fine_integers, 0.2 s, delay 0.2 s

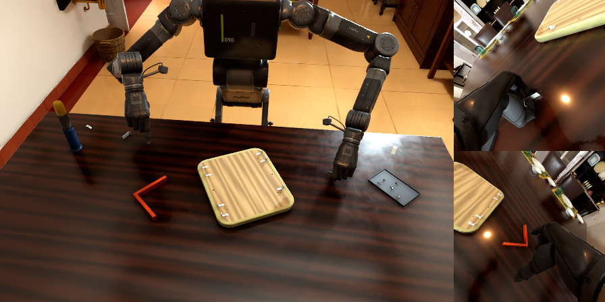R 470 -283 201, 1 -1 -100, 94 33 0, 72, tips 15 -12 123, 15 106 124, 6 43 74, -10 40 66, -22 39 59. L 439 382 -2, 12 -5 -99, -94 32 -13, 6, tips 18 -32 107, 18 -62 108, 7 -43 74, -10 -40 66, -21 -39 59. Base. Camera 1337 80 943, -73 -8 -68, -10 100 -1
46961,-28262,20125,18085,25587,-24,7175,1510,-1226,12300,1526,10561,12372,601,4337,7408,-975,3994,6604,-2162,3858,5932,43910,38230,-187,-17852,25024,-1716,580,1751,-3190,10653,1772,-6233,10830,666,-4308,7433,-981,-4022,6567,-2134,-3912,5941,0,0,0

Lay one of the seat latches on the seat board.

46956,-28270,20124,18089,25597,-21,7150,1493,-1193,12310,1557,10564,12421,603,4337,7399,-977,4002,6596,-2149,3855,5920,44018,38378,-77,-17852,25023,-1712,605,1758,-3215,10583,1756,-6218,10818,663,-4318,7454,-984,-4021,6576,-2149,-3886,5865,0,5,2
